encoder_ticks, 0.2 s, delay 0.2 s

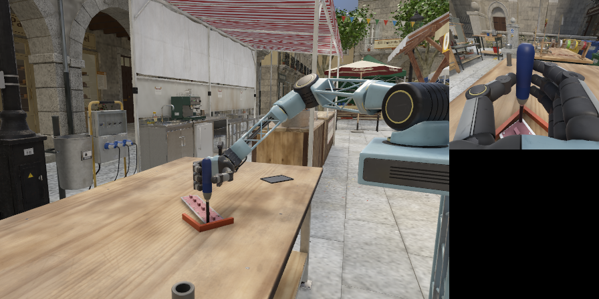R joints 42 81 52 100 29 61 -45, 625 224 922, -27 96 -2, 96 27 0, 25, tips 0 -26 175, 30 23 178, 0 23 178, -30 22 178. Torso joints 516. Base. Camera 82 1012 1177, 51 -84 -16, -86 -52 0
2529,2964,2643,3191,2376,2739,1534,25,0,-26,175,30,23,178,0,23,178,-30,22,178,516,0,0,2048

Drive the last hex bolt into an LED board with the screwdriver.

2529,2965,2641,3190,2375,2737,1534,10,0,0,165,30,8,173,0,8,172,-30,6,172,516,0,0,2048
